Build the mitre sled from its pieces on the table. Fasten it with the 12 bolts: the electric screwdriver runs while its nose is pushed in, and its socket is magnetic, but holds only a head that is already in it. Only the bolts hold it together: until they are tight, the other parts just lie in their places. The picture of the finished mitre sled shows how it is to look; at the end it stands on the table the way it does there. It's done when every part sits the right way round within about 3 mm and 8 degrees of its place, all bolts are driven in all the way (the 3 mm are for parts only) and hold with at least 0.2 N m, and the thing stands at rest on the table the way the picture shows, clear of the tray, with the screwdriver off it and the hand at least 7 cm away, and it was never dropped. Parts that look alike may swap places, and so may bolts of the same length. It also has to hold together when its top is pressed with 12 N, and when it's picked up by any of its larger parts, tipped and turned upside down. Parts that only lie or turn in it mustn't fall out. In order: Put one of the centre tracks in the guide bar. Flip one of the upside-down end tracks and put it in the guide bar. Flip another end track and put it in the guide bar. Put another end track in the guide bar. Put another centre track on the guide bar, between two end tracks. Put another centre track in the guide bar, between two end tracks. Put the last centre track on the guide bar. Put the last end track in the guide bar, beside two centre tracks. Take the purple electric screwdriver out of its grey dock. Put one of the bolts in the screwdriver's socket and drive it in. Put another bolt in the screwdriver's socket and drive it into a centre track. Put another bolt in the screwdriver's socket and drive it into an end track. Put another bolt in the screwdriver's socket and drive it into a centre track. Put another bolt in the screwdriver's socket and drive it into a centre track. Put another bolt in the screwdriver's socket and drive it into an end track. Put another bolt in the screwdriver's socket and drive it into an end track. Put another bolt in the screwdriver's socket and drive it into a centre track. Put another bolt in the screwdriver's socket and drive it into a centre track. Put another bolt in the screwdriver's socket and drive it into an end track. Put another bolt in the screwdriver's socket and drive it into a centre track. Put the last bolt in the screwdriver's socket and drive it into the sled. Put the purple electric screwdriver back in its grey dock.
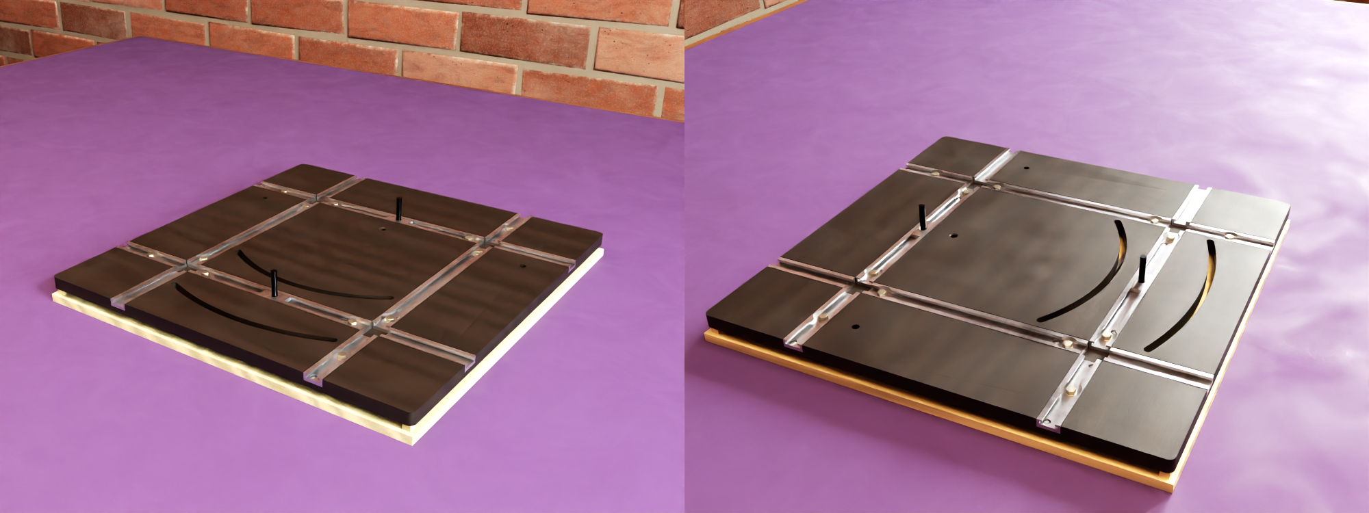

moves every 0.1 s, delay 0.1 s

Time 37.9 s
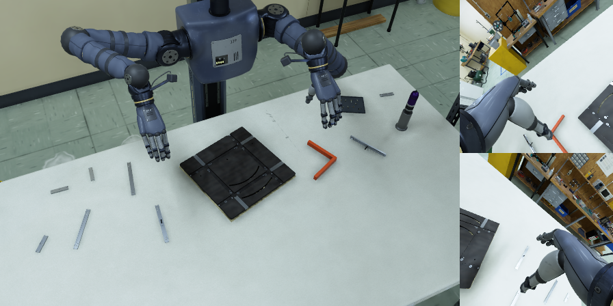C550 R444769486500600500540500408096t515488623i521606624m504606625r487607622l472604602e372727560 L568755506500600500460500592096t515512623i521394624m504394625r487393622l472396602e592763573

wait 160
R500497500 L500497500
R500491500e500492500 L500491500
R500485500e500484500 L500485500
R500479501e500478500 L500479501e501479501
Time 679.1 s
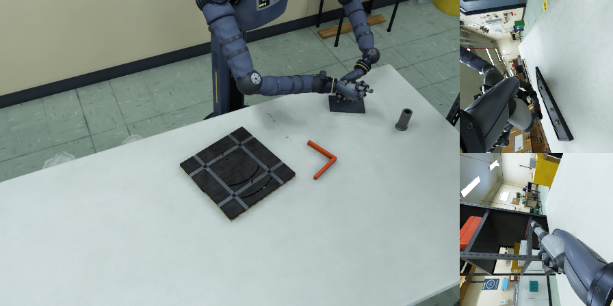C550 R636791585589465531543534416000t565595580i522533564m505530559r488526553l472540571e516775564 L623834602499550414600500499000t518460606i520448608m507455562r490457556l478458551e629776711

L499500498
hold
hold
hold
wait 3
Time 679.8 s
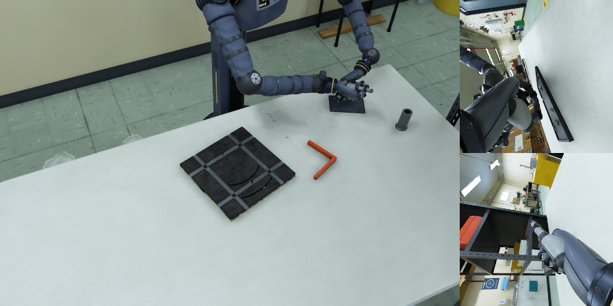C550 R636791585588465531543534416000t565595580i522533564m505530559r488526553l472540571e516775564 L623834602499550414600500499000t518460606i520448608m507455562r489457556l478458551e629776710

L500499499501500500500t501494496i501506496
L500499500503500500500
L501498501507500500500
R500499501 L501497501511500500500i499506496
L500496501513500500500
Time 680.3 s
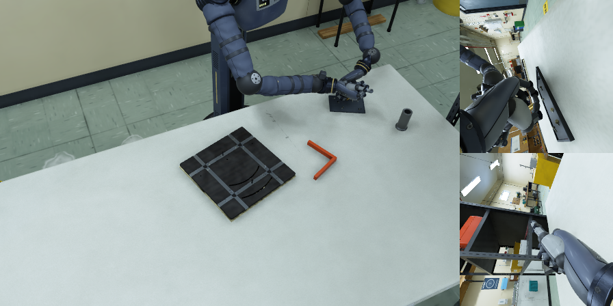C550 R636791585588465531543534416000t565595580i522533564m505530559r488526553l472540571e516775564 L623834602499557418600500499000t518460606i522448607m507455562r489457556l478458551e632773709

L500497501514500500500
L500497501511500499500t501496498i500504498m500500501
L500497501508500499500i500503499m500500502r500500501l501501501
Li501504498m500501503r500501502l501501502
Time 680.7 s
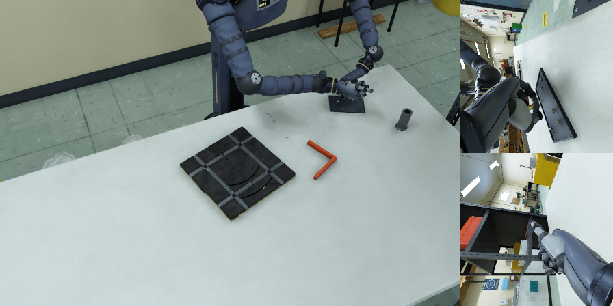C550 R636791585588465531543534416000t565595580i522534564m505530559r489526553l472540571e516775564 L623834603500570429600500499000t518460606i519448608m507455563r489457556l478458551e636769706

L501498499500500501500t501495497
L501498498497500501500i501505496m500500501
L500496498494500500500t500494497i501506496m500499499r500499499l500499499
L500495497492500500500
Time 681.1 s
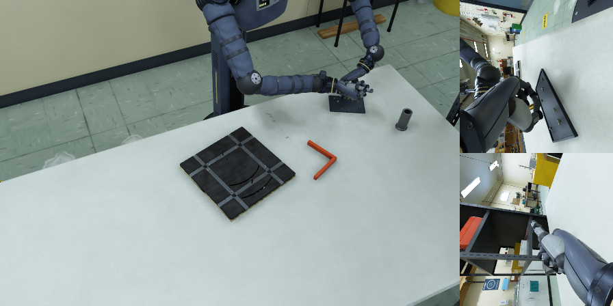C550 R636791585588465530543534416000t565595580i522534564m505530559r489526553l472540572e516775564 L623833603499570428600501499000t519460606i519448608m507456565r490458558l479459553e635770707

L500494496491500500500m500500498r500499498
L500494496492500500500i500507496l500500499
L500495497494500500500t498494496m500500499
hold
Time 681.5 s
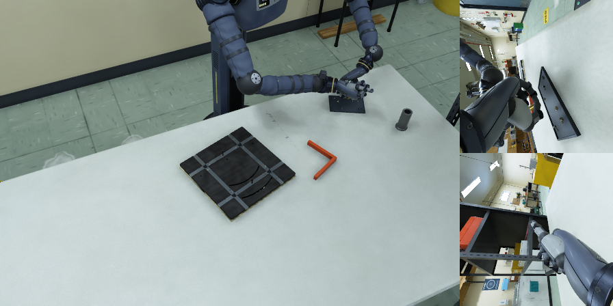C550 R636791585588465531543534416000t565595580i522534564m505530559r489526553l472540572e516775564 L623832602499561421600501499000t520460607i519448607m507456563r490457557l478459551e633771709

L501496498t498493496
L500496498499500500500i501504498
Lt499493497i501505498
hold
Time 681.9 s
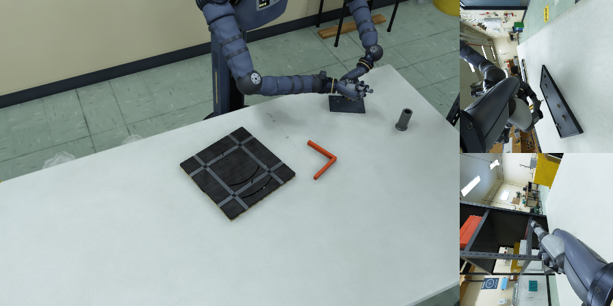C550 R636792585588465531543534416000t565595580i522533564m505530559r488526553l472540571e516775564 L623830602499559420600500499000t519459606i520450607m507455563r490457556l478459551e633771709

Lt499495497i500504498m500500501r500500501l500500501
L500502501t499499498i500499499m500501505r500500503
L499504501t499504499i499493500m500502506r500501504l501502505
L499505502t499507501i499491501m500501509r500502507l501502507
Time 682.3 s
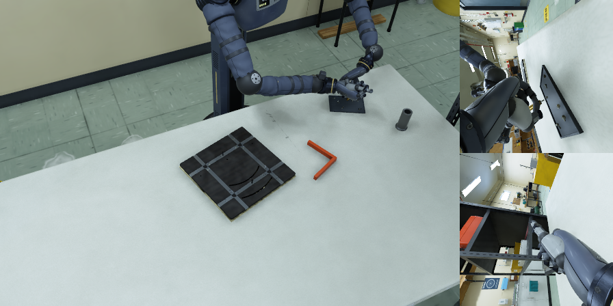C550 R636792585588465531543533416000t565595580i522533564m505530559r488526553l472540571e516775564 L623831602499560420600500499000t518460605i519448606m507457567r490458559l478459553e633771709

L499506503t499507501i499491502r500502506
L500507505t499505501i499493502
L500507506i499497500m500500502r500500502l500500502
L500507505t500499500i499500500
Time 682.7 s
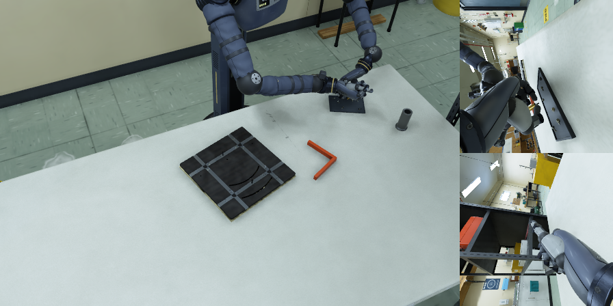C550 R636791585588464531543534416000t565595580i522533564m505530559r488526553l472540571e516775565 L623834604499560420600501499004t517467606i518439608m507457573r490460565l479461559e632772710

L500506504t500499500i500502500r500500501
L500504502
L500502501
L499501501
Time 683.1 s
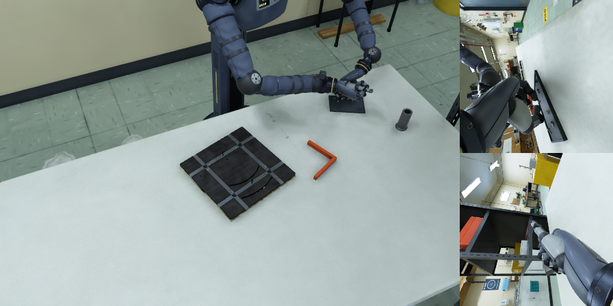C550 R636791585588464530543534416000t565595580i522533564m505530559r488526553l472540571e516775565 L623836605499560420600500499002t517466606i518440608m507457574r490460566l478461560e631773710

hold
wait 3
R500498499 L500499501i500501499
R500495498 L500497503t501498498i501504498m500499499r500500499l501500499
R498491495499501501500 L500494505500498500500t501495497i501506497m500500497r500500497l501500497
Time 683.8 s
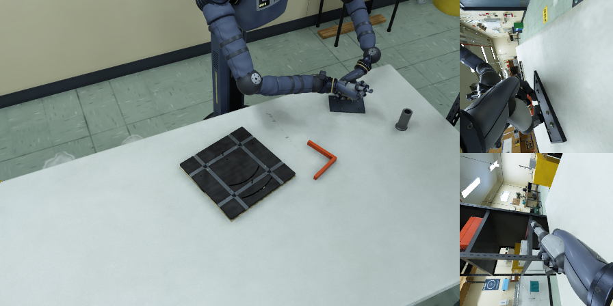C550 R636791585588464530543534416000t565595580i522533564m505530559r488526553l472540571e516775564 L623836605499560420600500499002t517466606i518441608m507457574r490460566l478461560e631773711

R492488490499502502500 L501492506502496500500t501494497i501507497m500500497
R483487484498503502500 L502491504504493500500t500501501i500498501m499500502r500500501l500500501
R470490479497506503500e473492481 L504490498506490500500m499500502l500500502
R459493476496508505500 L504490493508487501500
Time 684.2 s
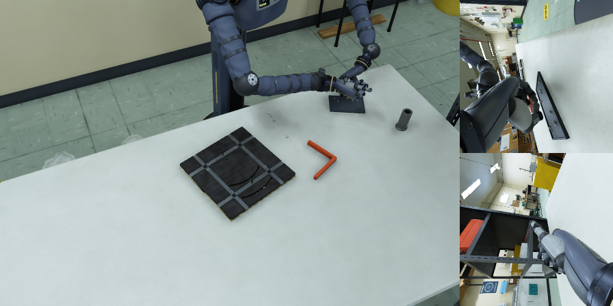C550 R631787579590467528538533414000t565595580i522533564m505530559r488526553l472540571e509772558 L624833607505563423600500507000t518462605i519445606m506457573r490460564l479461558e633769714

R455495476495509506500e462491481 L505490491509486501500i499498501m500500501r500500501
R454495476495509505500 L505491491509486502500
R454496478495510505500e462491486 L507490491509485503500
R453497478495510505500 L507490491510485503500
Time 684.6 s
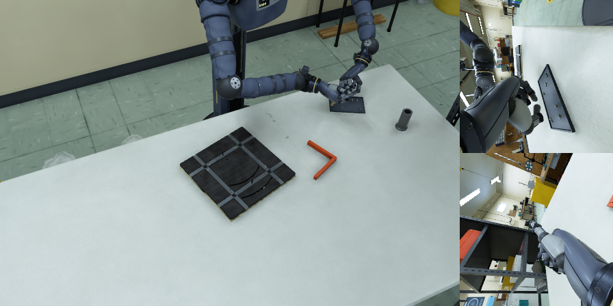C550 R612785568596476517523529407000t565595580i522533564m505530559r488526553l472540571e492769551 L627829604518573434596501528001t518465606i518442608m506457574r490460566l479461559e638763712

R453497477495510505500 L507490490510486504500
R453497475495510505500e462488493 L507491490511487505500
R454498476495510504500 L507492490511487506500
R455498477495510504500 L508492490511487506500
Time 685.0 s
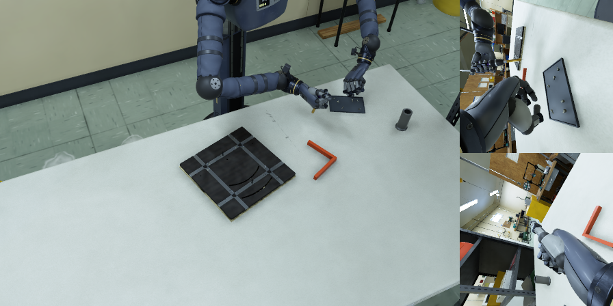C550 R591784557599485504507523403000t565595580i522533564m505530559r488526553l472540571e475764548 L631826600526583451588500547001t518465606i518441608m506457574r490460566l479461559e642759706

R455498478495510504500e465486499 L508493489511487507500
R454497477495510504500 L508493489511488508500
R454498477495510504500 L508493490511489509500
R455499477495510503500 L509494490511489509500
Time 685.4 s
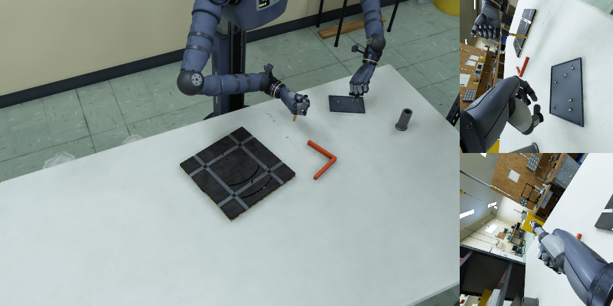C550 R572783547599491490491516402000t565595580i522533564m505530559r488526553l472540571e459758548 L634823596523593470578501562001t518465606i518441608m506457574r490460566l479461559e643758699

R456498477495510503500e470483504 L509495490511490509500
R455497476495510503500 L509495490511491510500
R454496476495510503500 L509494490510491511500
R454497476495511503500 L508495491510492510500
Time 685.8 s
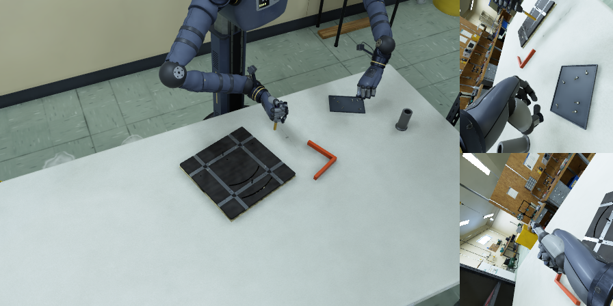C550 R552783536597494476476507403000t565595580i522533564m505530559r488526553l472540572e445750551 L638821592511599488568501573001t518465606i518441608m506457574r490460566l479461559e644758689

R454496477495511502500 L507499493508494508500
R454496478495510502500 L505503495505495506500
R455498478495510503500e480480508 L503505498503497504500
R455498478495510503500 L501504499
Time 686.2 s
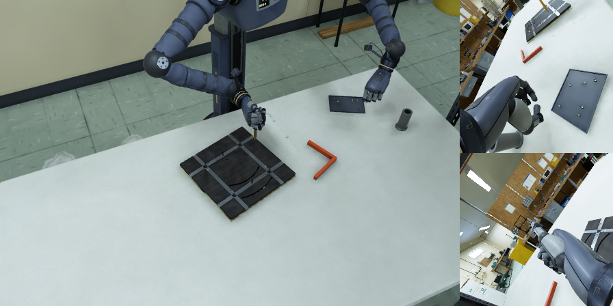C550 R531781525592495461461499408000t565595580i522533564m505530559r488526553l472540572e434742555 L640821590500600499561500579001t518465606i518441608m506457574r490460566l479461559e643758683

R454497477495511502500 L501502500
R453496478495511501500
R455496479496511501500
R455497479496510501500
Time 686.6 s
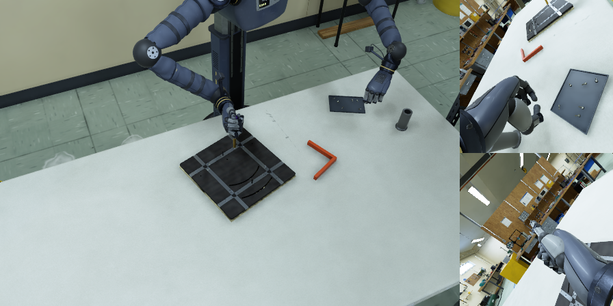C550 R511780514585493448447491415000t565595580i522533564m505530559r488526553l472540572e427735559 L640822590500600500561500579001t518465606i518441608m506457574r490460566l479461559e643759683

R454498478495510501500
R454498478495510501500
R455498479496511501500
R461500481497509501500
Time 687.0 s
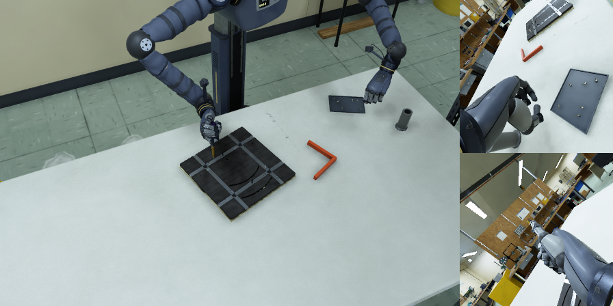C550 R491779504577490436436485425000t565595580i522533564m505530559r488526553l472540571e424730561 L640822590500600500561500579001t518465606i518441608m506457574r490460566l479461559e643759683

R472506486497507501500
R483512492
R493519497500502501500
R498519500
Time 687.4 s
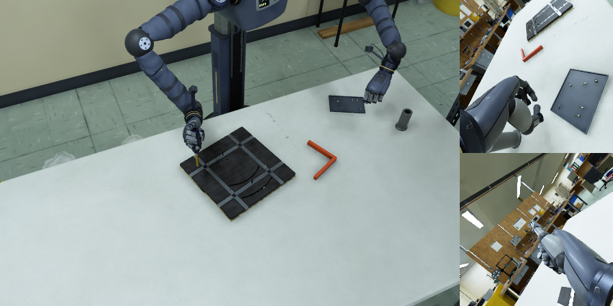C550 R480783499571488431430481431000t565595580i522533564m505530559r488526553l472540571e425732561 L640822590500600500561500579001t518465606i518441608m506457574r490460566l479461559e643759683

R500513502
R500507502
L500500501
R500500500
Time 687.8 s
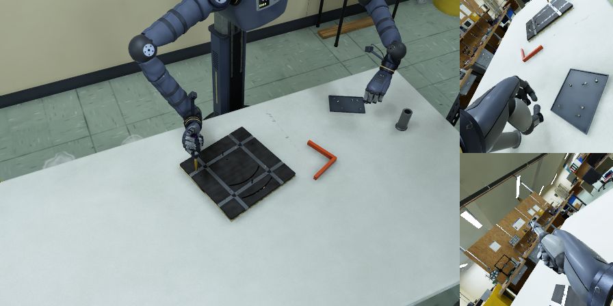C550 R479789499571488430430481432000t565595580i522533564m505530559r488526553l472540571e426736560 L640822590500600500561500579001t518465606i518441608m506457574r490460566l479461559e643759683

hold
hold
hold
hold
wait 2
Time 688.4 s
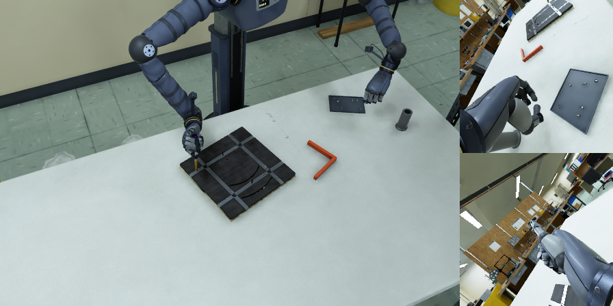C550 R479789499571488430429481432000t565595580i522533564m505530559r488526553l472540571e426735560 L640822590500600500561500579001t518465606i518441608m506457574r490460566l479461559e643759683

hold
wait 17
R500500501
R500501501
R500501501
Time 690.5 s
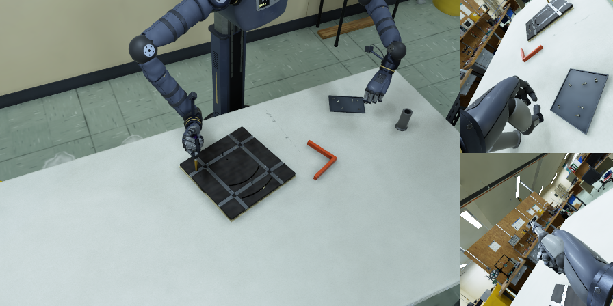C550 R479789499571488430429481432000t565595580i522533564m505530559r488526553l472540571e426736560 L640822590500600500561500579001t518465606i518441608m506457574r490460566l479461559e643759683

R500502501
R500503501
R500503501
R500503501
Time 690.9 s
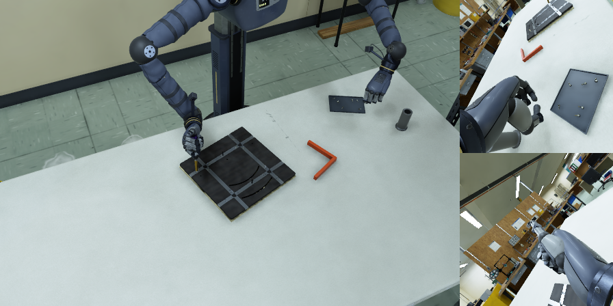C550 R479790499571488430429481432000t565595580i522533564m505530559r488526553l472540571e427737560 L640822590500600500561500579001t518465606i518441608m506457574r490460566l479461559e643759683

hold
R500501500
hold
hold
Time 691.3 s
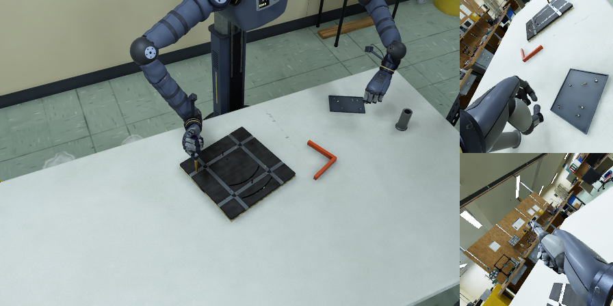C550 R479791499571488430429481432000t565595580i522533564m505530559r488526553l472540571e427737560 L640822590500600500561500579001t518465606i518441608m506457574r490460566l479461559e643759683

hold
hold
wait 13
R501500501
R501501501
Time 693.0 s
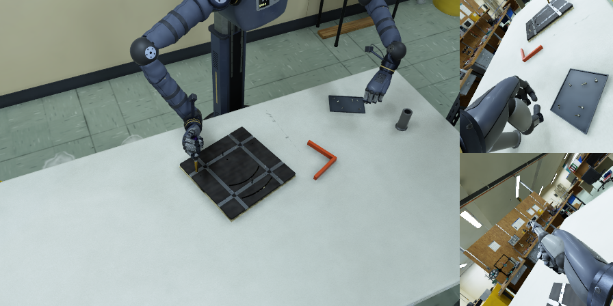C550 R479791499571488430429481432000t565595580i522533564m505530559r488526553l472540571e427737560 L640822590500600500561500579001t518465606i518441608m506457574r490460566l479461559e643759683

R501502501e503500497
R500503501
R500504500
R500505500
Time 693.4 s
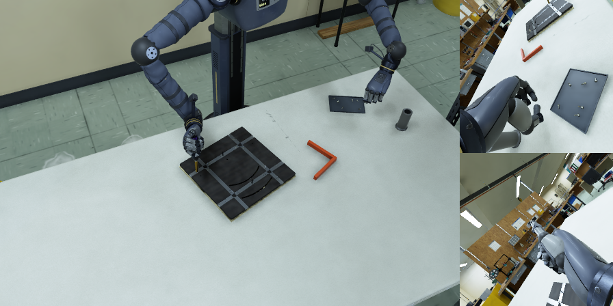C550 R480791499571488430430481432000t565595580i522533564m505530559r489526553l472540572e428737559 L641822590500600500561500579001t518465606i518441608m506457574r490460566l479461559e643759683

R500505500
R500505500
hold
hold
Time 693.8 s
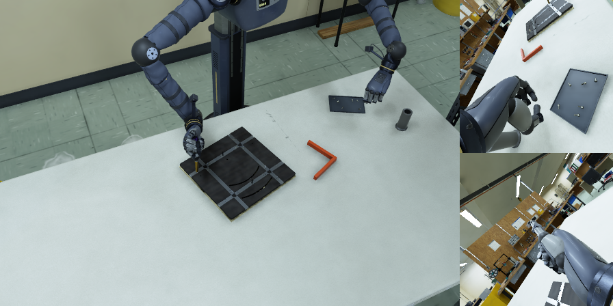C550 R480792499571489430430480432000t565595580i522533564m505530559r489526553l472540572e428738559 L641822590500600500561500579001t518465606i518441608m506457574r490460566l479461559e643759683

hold
R499504500
hold
hold
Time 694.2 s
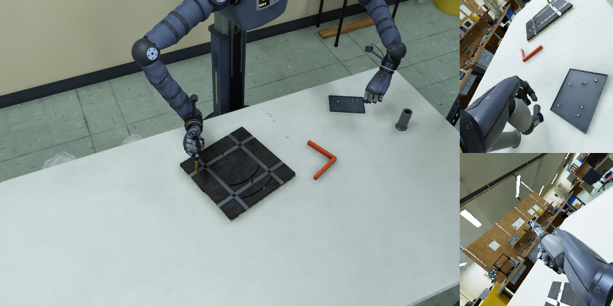C550 R480792499571489430430481432000t565595580i522533564m505530559r489526553l472540572e428738559 L641822590500600500561500579001t518465606i518441608m506457574r490460566l479461559e643759683

R500504500
hold
hold
R499504500
